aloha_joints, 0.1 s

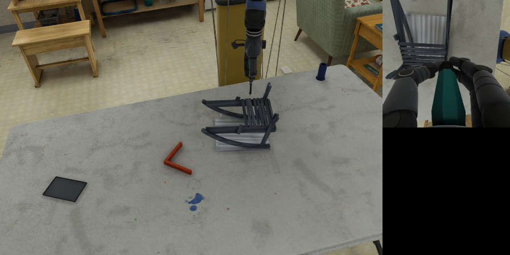R joints 94 40 -115 102 -68 -1 -15, 733 -248 260, -2 -1 -100, -97 24 2, 18, tips 0 -23 176, 15 15 177, -15 19 177. Torso joints 930. Base. Camera 1864 -687 1038, -74 11 -66, 20 98 -7
[1.637, 0.696, -2.014, 1.789, -1.189, -0.022, -0.257, 0.12, 0.000, -0.023, 0.176, 0.015, 0.015, 0.177, -0.015, 0.019, 0.177, 0.930, 0.000, 0.000, 0.000]

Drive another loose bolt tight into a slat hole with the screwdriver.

[1.626, 0.696, -2.016, 1.781, -1.181, -0.030, -0.264, 0.02, 0.000, -0.003, 0.168, 0.015, 0.001, 0.171, -0.015, -0.001, 0.168, 0.931, 0.000, 0.000, 0.000]
